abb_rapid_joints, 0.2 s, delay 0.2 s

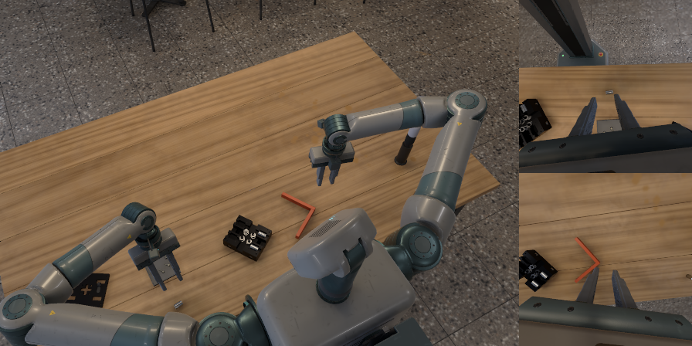R joints 105 58 -112 129 90 -78 -95, 468 -287 168, 0 0 -100, -27 -96 0, 31. L joints 87 60 -99 125 -77 87 -108, 385 288 127, -37 -6 -93, -14 99 -1, 42. Torso joints 688. Base. Camera -162 278 1403, 50 -26 -83, -45 -90 1
T_ROB_R: MoveAbsJ [104.9,57.8,-111.6,129.1,90.4,-77.7,-94.8], vmax, fine, tool0;
T_ROB_R: g_MoveTo 31.4;
T_ROB_L: MoveAbsJ [86.7,59.7,-99.0,125.4,-77.5,87.3,-107.9], vmax, fine, tool0;
T_ROB_L: g_MoveTo 41.9;
Set_torso [688.2];
Set_base [0.0,0.0,0.0];

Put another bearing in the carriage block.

T_ROB_R: MoveAbsJ [107.0,62.6,-112.4,126.6,91.6,-79.6,-108.0], vmax, fine, tool0;
T_ROB_L: MoveAbsJ [78.4,60.0,-103.2,123.2,-84.1,81.4,-109.6], vmax, fine, tool0;
Set_torso [690.0];
Set_base [-0.1,0.2,0.0];
